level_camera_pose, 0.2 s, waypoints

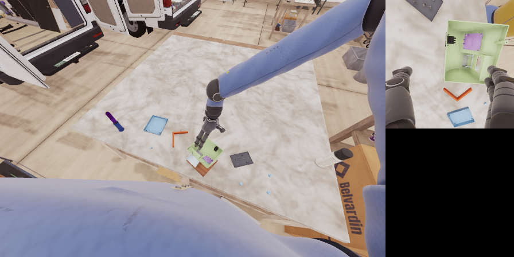R 96 704 402, 0 100 0, -69 0 -72, 152, tips 0 -97 174, 15 95 175, -15 95 175. Base. Head 21 57. Camera 932, 0 84 55, 100 0 0
R524676350500600500431500428152t500500500i500500500m500500500 B500500500 E500500

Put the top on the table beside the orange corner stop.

R522672344500600500430500428152i500501500m500501500
